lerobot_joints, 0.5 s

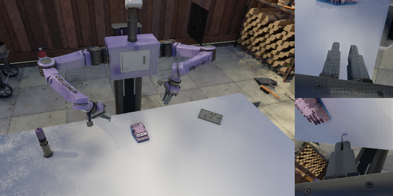R joints 102 75 70 109 -24 -86 -120, 424 -233 115, -19 62 -76, -27 -78 -57, 2. L joints 104 43 87 105 81 99 -61, 467 91 200, -5 -25 -97, -100 4 5, 18. Torso joints 662. Base. Camera 1320 -309 958, -74 25 -62, 29 96 4
{"right_j1.pos": 101.7, "right_j2.pos": 75.2, "right_j3.pos": 69.8, "right_j4.pos": 108.8, "right_j5.pos": -24.0, "right_j6.pos": -85.9, "right_j7.pos": -119.9, "right_grip.pos": 2, "left_j1.pos": 104.5, "left_j2.pos": 43.1, "left_j3.pos": 86.8, "left_j4.pos": 104.8, "left_j5.pos": 80.9, "left_j6.pos": 99.1, "left_j7.pos": -60.7, "left_grip.pos": 19, "t1.pos": 662.1, "forward.pos": 0.0, "left.pos": 0.0, "turn_left.pos": 0.0}

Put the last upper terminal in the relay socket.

{"right_j1.pos": 89.6, "right_j2.pos": 52.1, "right_j3.pos": 80.1, "right_j4.pos": 90.4, "right_j5.pos": 2.4, "right_j6.pos": -94.8, "right_j7.pos": -147.6, "right_grip.pos": 0, "left_j1.pos": 102.5, "left_j2.pos": 32.7, "left_j3.pos": 89.5, "left_j4.pos": 95.4, "left_j5.pos": 85.9, "left_j6.pos": 94.4, "left_j7.pos": -94.0, "left_grip.pos": 19, "t1.pos": 664.2, "forward.pos": 0.0, "left.pos": 0.0, "turn_left.pos": 0.0}
